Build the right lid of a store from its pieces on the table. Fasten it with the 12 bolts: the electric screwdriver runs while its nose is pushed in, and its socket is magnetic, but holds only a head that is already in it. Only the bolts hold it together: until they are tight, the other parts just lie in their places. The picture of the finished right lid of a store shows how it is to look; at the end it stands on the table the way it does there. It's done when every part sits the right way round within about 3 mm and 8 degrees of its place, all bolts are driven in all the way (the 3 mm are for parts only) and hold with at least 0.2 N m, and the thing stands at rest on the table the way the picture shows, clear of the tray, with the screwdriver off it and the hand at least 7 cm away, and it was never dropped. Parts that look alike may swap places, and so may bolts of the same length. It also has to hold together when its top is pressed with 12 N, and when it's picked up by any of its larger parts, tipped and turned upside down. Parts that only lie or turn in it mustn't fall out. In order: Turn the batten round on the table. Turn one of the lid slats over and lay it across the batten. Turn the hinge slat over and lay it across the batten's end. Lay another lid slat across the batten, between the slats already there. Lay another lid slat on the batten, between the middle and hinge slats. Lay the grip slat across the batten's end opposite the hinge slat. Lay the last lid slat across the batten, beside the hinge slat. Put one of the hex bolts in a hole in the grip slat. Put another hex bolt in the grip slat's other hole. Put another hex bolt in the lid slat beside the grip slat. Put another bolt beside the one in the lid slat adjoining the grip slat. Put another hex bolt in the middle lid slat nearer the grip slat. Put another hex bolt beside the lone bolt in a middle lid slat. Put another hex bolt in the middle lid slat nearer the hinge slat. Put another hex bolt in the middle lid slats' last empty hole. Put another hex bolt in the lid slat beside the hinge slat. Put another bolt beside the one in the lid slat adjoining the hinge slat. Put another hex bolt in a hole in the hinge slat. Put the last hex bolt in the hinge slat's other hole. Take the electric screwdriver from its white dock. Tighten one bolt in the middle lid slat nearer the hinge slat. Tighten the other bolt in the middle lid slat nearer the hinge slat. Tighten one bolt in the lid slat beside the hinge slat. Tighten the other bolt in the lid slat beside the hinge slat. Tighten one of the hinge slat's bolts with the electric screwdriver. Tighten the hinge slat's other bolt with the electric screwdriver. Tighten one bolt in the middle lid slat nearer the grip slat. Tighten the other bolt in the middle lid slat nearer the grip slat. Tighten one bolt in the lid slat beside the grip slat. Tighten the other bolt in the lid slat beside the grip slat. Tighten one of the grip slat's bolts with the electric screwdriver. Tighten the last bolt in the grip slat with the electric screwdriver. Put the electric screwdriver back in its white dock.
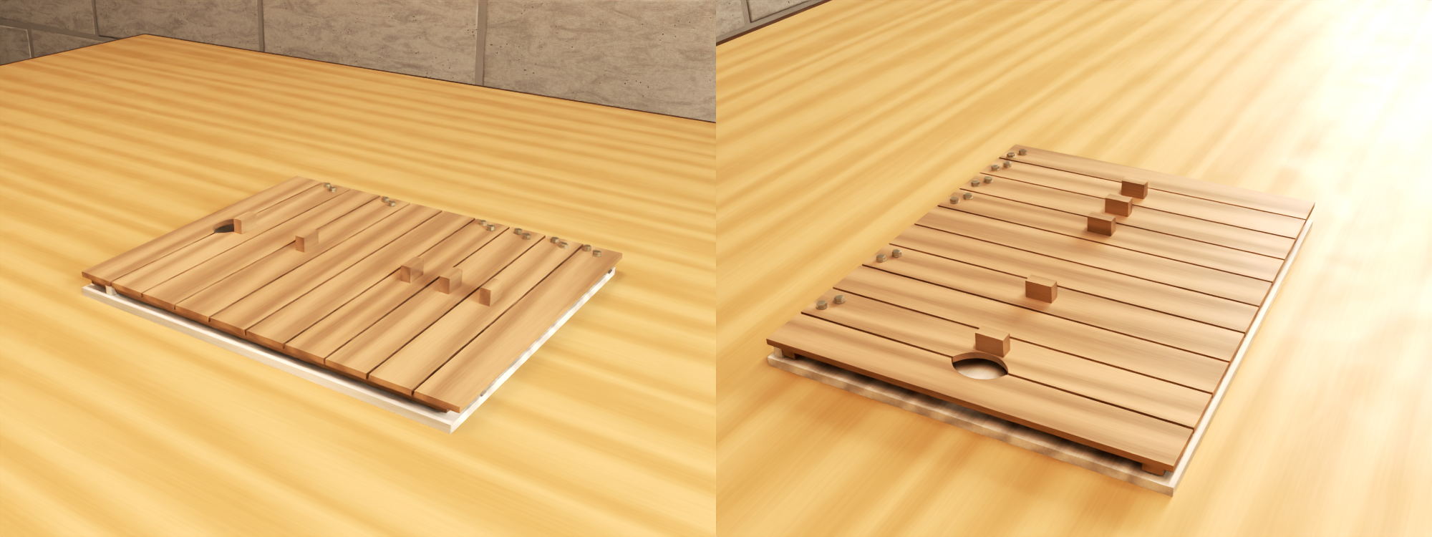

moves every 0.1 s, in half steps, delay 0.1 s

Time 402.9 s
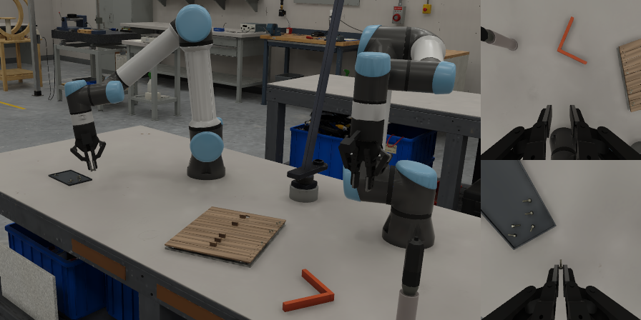C517 R379655728520598494591483537006 L578608569500600498425501566028

R583492428488468484500
R580494432488470484500
R580494430488470484500
R578492429488470484500
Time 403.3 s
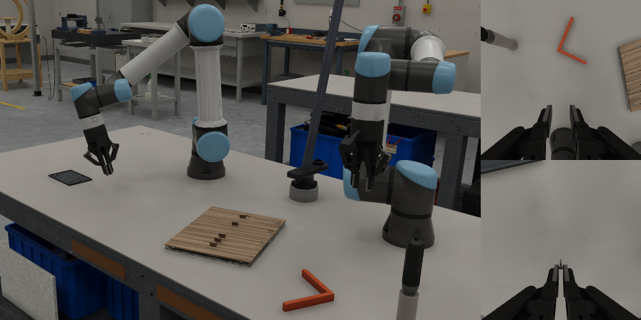C517 R394653715531595492580479556006 L578608569500600498425501566028

R576494431488472484500
R578496431488474482500
R578496431490472483500
R580494432490472483500
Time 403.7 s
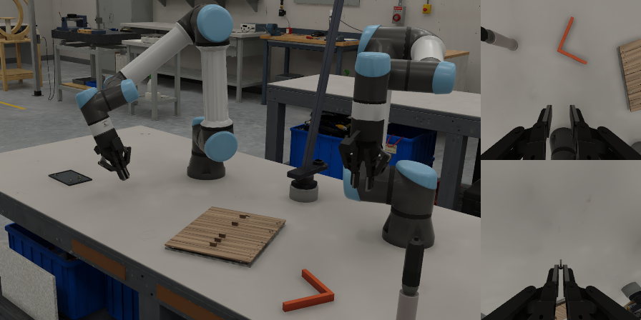C517 R413652698544589493561476576006 L578608569500600498425501566028

R580494432488474482500
R577494433488474482500
R580496432490474483500
R580498432490474483500
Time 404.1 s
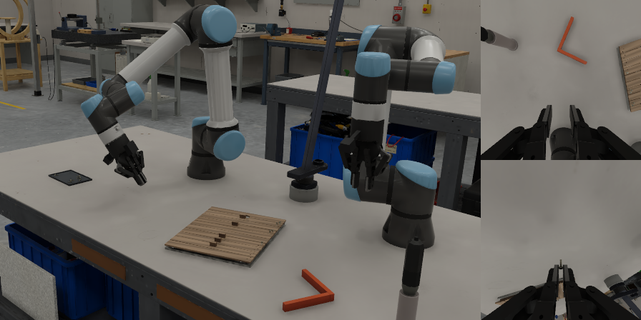C517 R430651683555583497541476588006 L578608569500600498425501566028

R580498430490476483500
R581498428490476483500
R578498429492476482500
R578500429492476482500
